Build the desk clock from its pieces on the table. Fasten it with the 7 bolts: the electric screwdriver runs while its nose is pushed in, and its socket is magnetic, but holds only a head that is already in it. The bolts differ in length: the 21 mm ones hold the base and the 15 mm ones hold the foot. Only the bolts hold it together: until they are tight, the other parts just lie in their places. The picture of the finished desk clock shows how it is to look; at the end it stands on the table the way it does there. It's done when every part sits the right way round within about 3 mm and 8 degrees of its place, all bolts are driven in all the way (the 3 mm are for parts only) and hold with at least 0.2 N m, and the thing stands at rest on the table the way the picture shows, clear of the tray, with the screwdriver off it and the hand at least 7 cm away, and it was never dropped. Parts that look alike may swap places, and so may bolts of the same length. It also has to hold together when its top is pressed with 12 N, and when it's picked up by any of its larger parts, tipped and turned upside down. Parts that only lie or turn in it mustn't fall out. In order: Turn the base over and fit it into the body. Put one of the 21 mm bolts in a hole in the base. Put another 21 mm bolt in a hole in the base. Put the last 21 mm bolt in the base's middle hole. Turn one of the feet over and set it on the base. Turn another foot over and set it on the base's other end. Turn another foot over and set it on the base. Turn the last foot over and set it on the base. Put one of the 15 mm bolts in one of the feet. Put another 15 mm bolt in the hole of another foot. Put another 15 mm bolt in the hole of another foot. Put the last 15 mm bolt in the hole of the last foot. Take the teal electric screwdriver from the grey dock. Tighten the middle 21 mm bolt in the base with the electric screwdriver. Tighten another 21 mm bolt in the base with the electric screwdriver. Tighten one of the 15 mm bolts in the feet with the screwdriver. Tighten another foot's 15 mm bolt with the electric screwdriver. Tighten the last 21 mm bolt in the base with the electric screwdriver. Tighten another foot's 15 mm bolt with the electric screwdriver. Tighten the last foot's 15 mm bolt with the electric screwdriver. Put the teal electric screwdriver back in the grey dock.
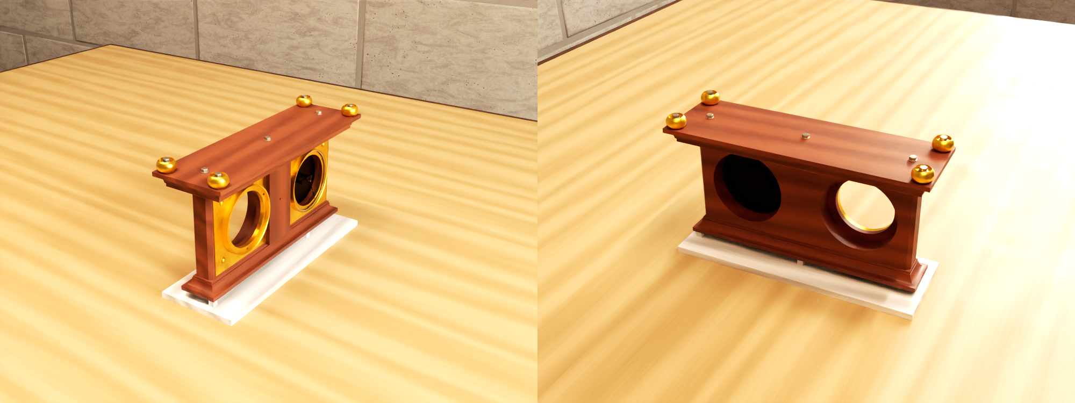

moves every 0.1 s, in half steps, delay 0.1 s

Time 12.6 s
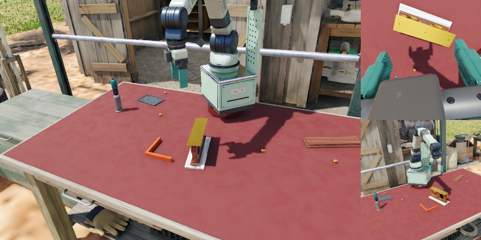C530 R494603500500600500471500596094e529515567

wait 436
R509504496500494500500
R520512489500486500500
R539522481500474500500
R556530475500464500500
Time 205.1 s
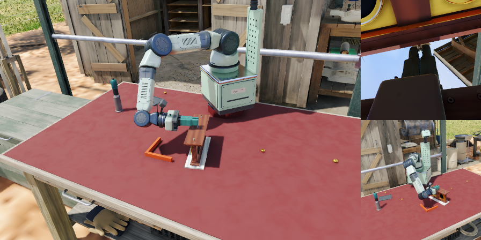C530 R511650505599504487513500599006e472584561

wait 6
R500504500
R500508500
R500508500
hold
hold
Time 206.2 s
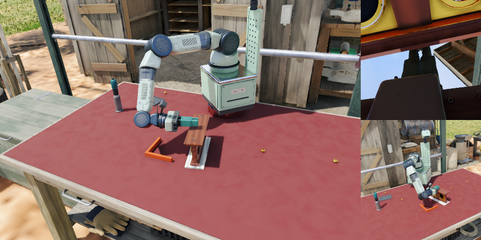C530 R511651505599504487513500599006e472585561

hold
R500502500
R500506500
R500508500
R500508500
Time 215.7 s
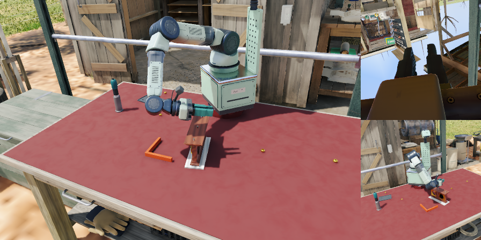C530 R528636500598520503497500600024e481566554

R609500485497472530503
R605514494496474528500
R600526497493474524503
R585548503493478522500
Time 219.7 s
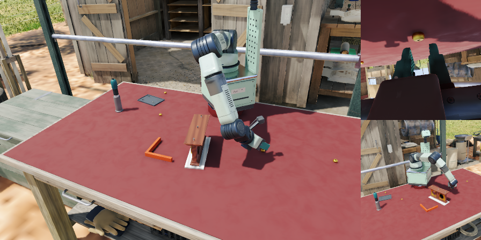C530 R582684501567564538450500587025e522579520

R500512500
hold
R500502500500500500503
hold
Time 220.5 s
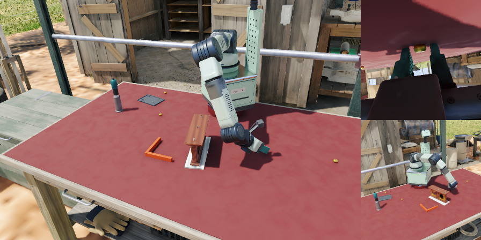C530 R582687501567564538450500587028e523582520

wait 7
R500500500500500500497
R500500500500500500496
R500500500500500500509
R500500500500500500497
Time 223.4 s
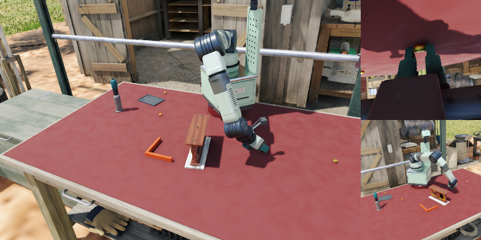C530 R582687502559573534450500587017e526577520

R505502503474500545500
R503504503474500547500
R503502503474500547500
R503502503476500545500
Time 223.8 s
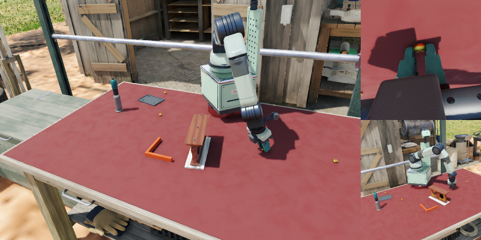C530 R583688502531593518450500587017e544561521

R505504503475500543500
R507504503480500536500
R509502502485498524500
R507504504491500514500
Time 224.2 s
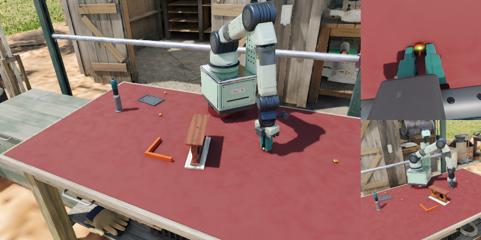C530 R584689503505600502450500587017e572553527

R510504508497500507500
R510504508
R510504506
R510504506
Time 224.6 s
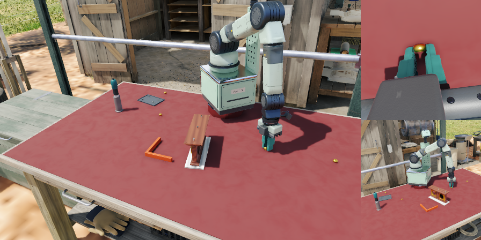C530 R586689504500600500450500587017e581553530

R512506507
R512506507
R510506506500500500496
R507504504500500500509
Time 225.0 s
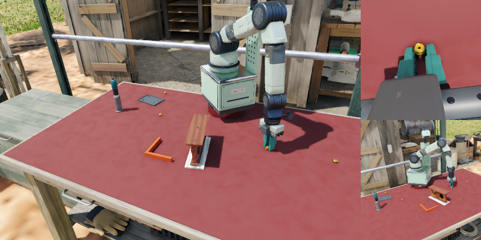C530 R588690505500600500450500587017e583554531

R505504505
hold
hold
R500500500
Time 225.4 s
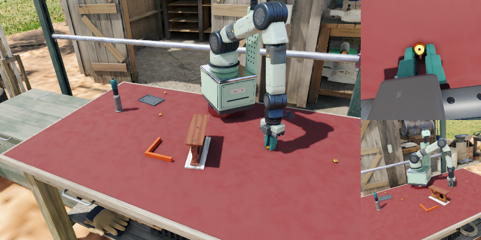C530 R589690506500600500450500587017e584554531

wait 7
R500500500500500500515
R500500500500500500508
hold
hold
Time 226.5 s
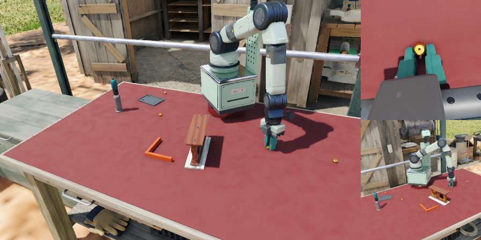C530 R589690506500600500450500587019e584554531

R500500500500500500497
hold
hold
R500500500500500500497
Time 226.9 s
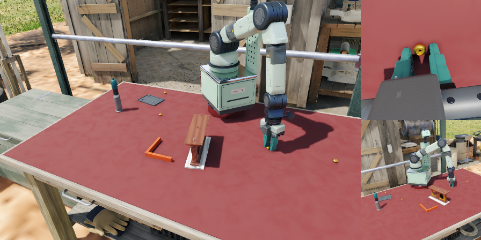C530 R589690506500600500450500587028e584554531

hold
hold
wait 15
R500500500500500500497
hold
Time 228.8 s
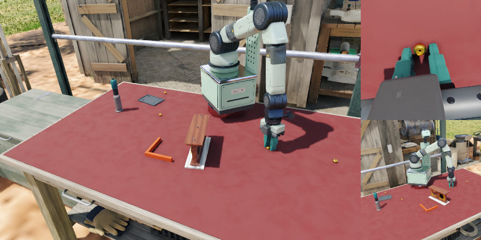C530 R589690506500600500450500587025e584554531

hold
R500500500500500500497
hold
R500500500500500500497
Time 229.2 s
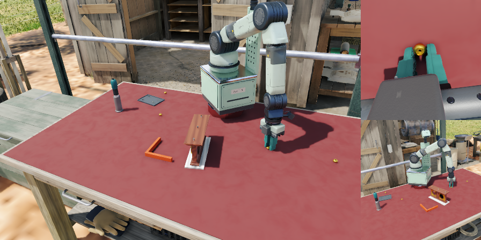C530 R589690506500600500450500587019e584554531

hold
R500500500500500500497
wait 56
Re486500495
hold
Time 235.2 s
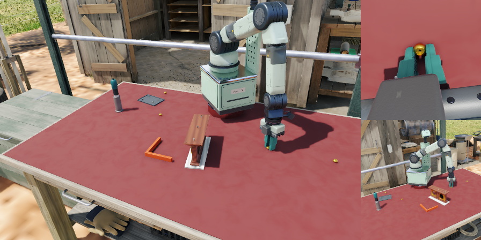C530 R589690506500600500450500587017e584554531

Re480500492
hold
Re480500492
R500496500
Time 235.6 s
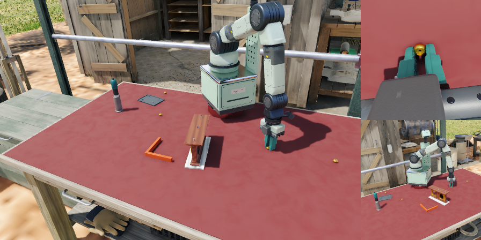C530 R589690506500600500450500587017e580554530

R500490500
R498482500
R494474499
R482456500500504500500
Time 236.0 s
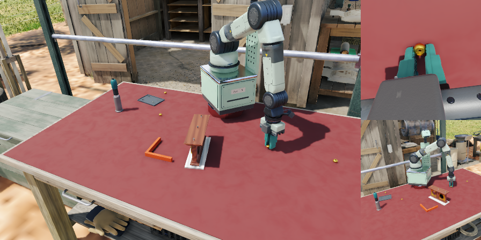C530 R588688506500600500450500587017e578552530

R469440501500508500500
R457426500500512500500
R447414500502514500500
R439408504502516500500
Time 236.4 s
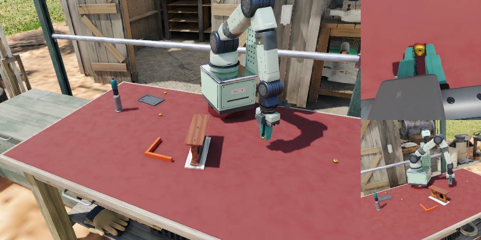C530 R581674506500600500456500590017e572542535

R438408506500516500500
R434410509500518500500
R431418512500520500500
R422436518500522500500e444454552
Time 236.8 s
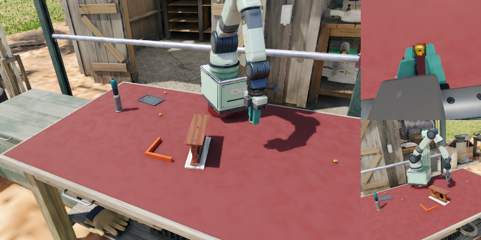C530 R568654508501600500468501595017e560527546

R411456525502524501500
R400474536502528501500
R401490544500532500500
R399500552500534500500
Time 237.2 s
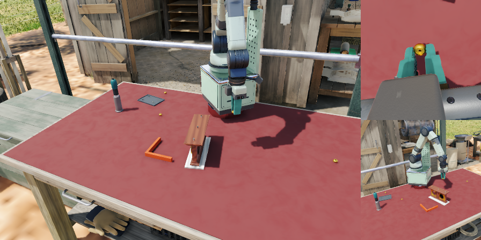C530 R549646514500600500486500599017e549519556

R405504557500534500500
R417514556500530502500
R430524553500526502500
R450530542502520500500
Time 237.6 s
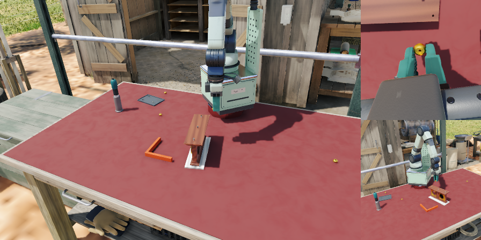C530 R530648525500600500509500600017e540516561

R468530530500514500500
R483524516
R492516508
R499508502500500500500
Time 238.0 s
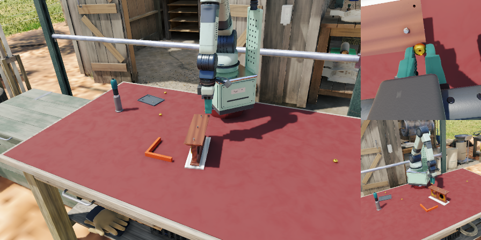C530 R524654531500600500518500598017e534519559

hold
hold
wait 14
R500502500
R501504498
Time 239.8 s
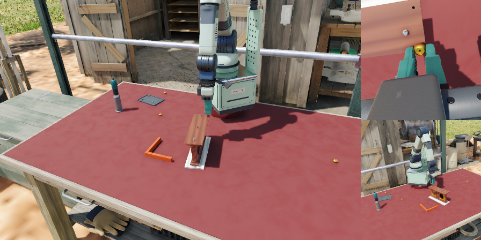C530 R524654531500600500518500598017e534519558

R506508499
R508510498
R506510499
R504510499
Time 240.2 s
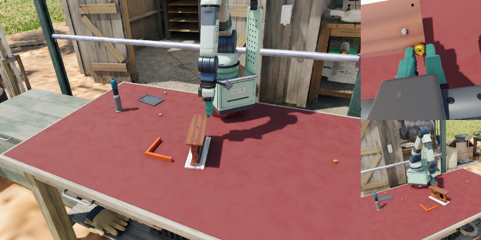C530 R525656531500600500518500598017e534520556

R502510500
R500508500
R500506498
R500504498
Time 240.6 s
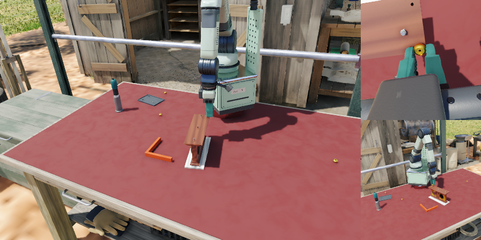C530 R525658531500600500518500598017e534522555

R500504500
R500504500
R500500500
hold
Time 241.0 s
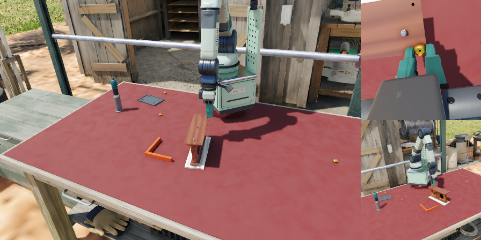C530 R525658530500600500518500598017e533522554

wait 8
R500500500500500500509
hold
hold
hold
hold
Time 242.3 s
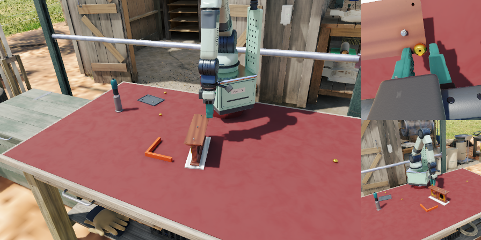C530 R525658530500600500518500598026e533522554

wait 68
R500496500
R500490500
R500482498
R501472496
R507462484499500496500
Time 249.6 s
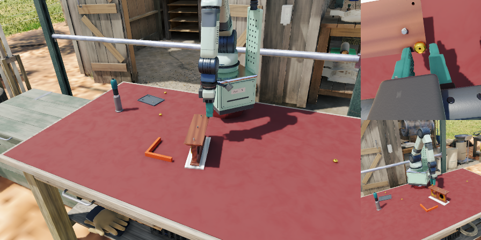C530 R525656530500600500518500598026e534521556

R516458472500498492504
R526462455499496488500
R539470439499494486500
R549484429498494482500
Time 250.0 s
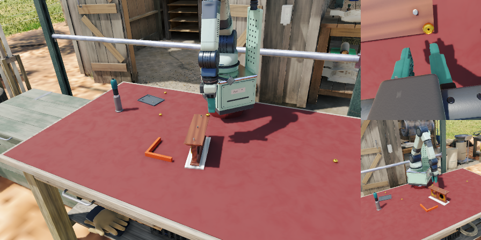C530 R528648524505600499517500599030e535517561

R558494423497494480500
R564500423497494478500
R571502426497494478500
R578500428497494478500
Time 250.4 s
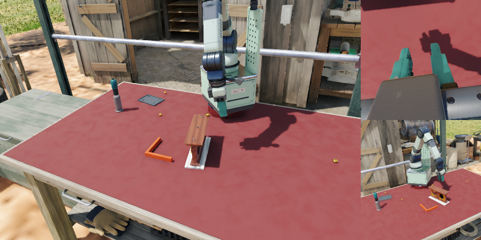C530 R540646509519598498512499599030e533521556

R583498433497492480500
R590498436497492480500
R593500439497494478505
R597500442497494478500
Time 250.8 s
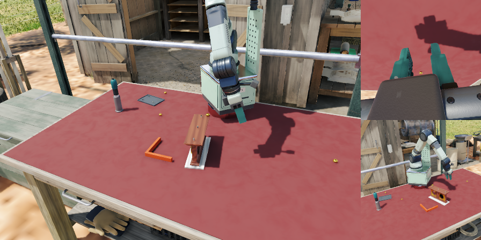C530 R557646494533594498507499600030e532528547

R605500447497494478500
R610500452499492480500
R611500456499494480500
R617500464499494480500
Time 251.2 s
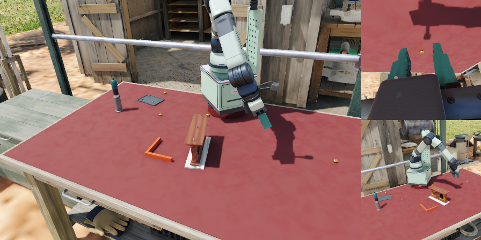C530 R579646483547588499502500600035e535536538

R619500472499494478500
R626502477499494478500
R625504481499494480500
R620516488502494481500
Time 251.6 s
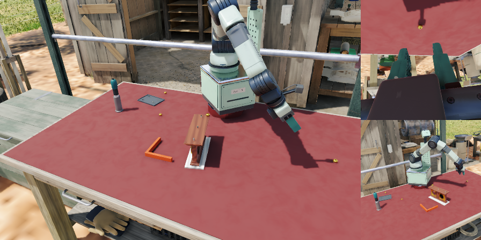C530 R604646476560580502497500600035e540545530

R603534494500496484500
R595556500501496485500
R582570501501496487500
R575584503499496488500
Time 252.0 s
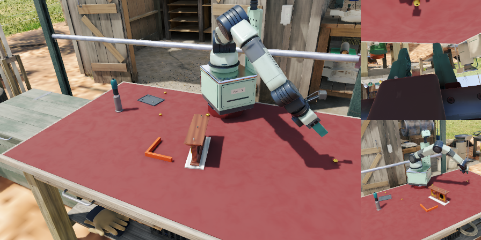C530 R627653475569572506493499600035e549559522

R569590506499498488504
R563586506500498490500
R550574505500498492500
R536556504499500496497
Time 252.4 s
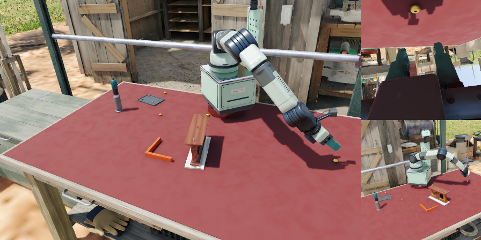C530 R643670476575566508490500599039e556579516

R523544503500500498500
R511524502500500498500
R502512501
R500504500
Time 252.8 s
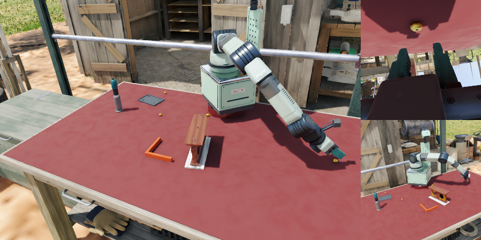C530 R648680477576564509489500599036e560589515

hold
hold
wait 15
R500502500500500500497
R500510500
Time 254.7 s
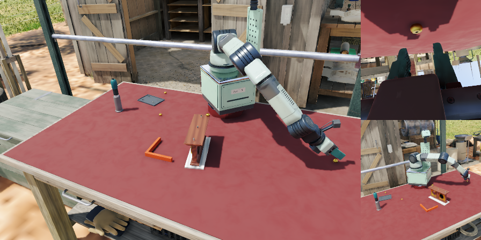C530 R648680477576564508489500599036e559589515

R500520500
R500528498500500500497
R501530498500500500497
R502524500
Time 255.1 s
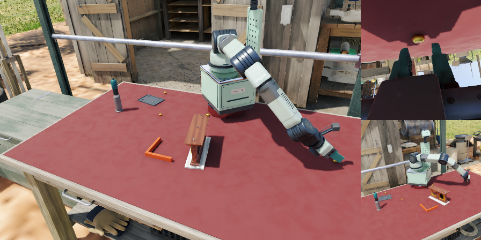C530 R648685476576564508489500599030e560593515

R500514500500500500497
hold
R500502500500500500497
R500500500
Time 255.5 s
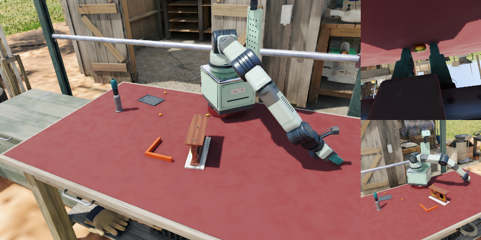C530 R648687476576564509489500599024e561596515

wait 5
R500500500500500500497
R500500500500500500509
R500500500500500500497
hold
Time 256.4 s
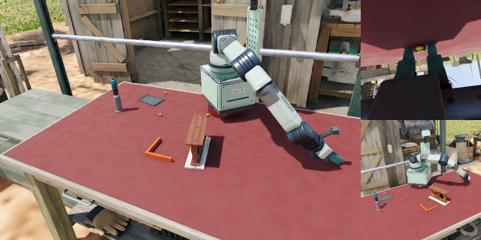C530 R648687476576564509489500599021e561596515

hold
R500500500500500500497
hold
R500500500500500500497
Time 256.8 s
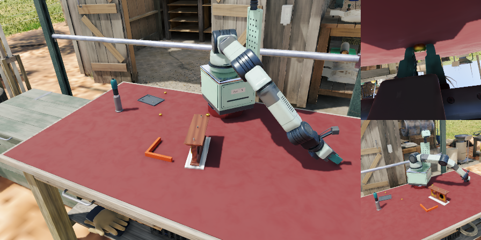C530 R648687476576564509489500599017e561596515

hold
hold
R500500500500500500496
R500500500500500500509
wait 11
R500498500
R500494500
R498484500
R496474501
R485460499499502506500
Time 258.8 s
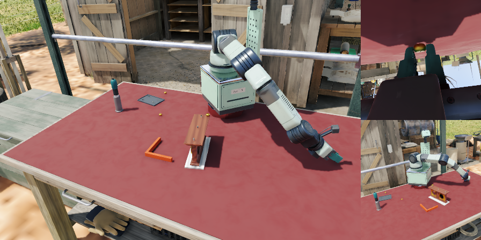C530 R648685477576564509489500599017e560594515

R469448499499506513500
R445448503499508523500
R419462507499512531500
R402476511499514539500
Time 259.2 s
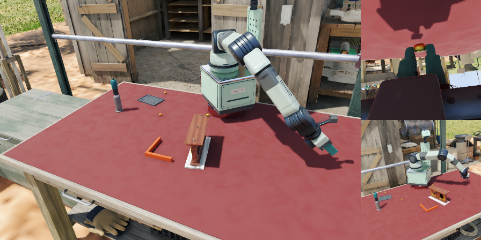C530 R640676477569573504494500600017e558580516

R391492515500516543500
R390500520501518547500
R390502524503518549500
R391502527505518548500
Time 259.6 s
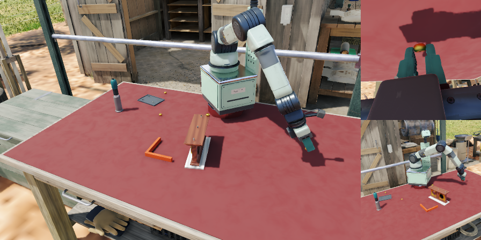C530 R617674480543590497507500600017e562559523

R396506530507516546500
R407522532506516542500
R421540531507514537500
R440554524505510530500
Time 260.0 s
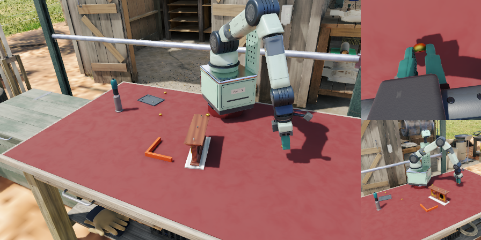C530 R596677487514599498519500598017e575550531

R459562520503508522500
R480552511503504514500
R495536505
R504518499
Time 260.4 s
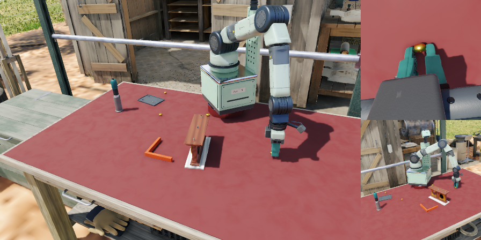C530 R589688490500600500524500597017e585557530

R512508497
R514504497
R514504497
R514504497
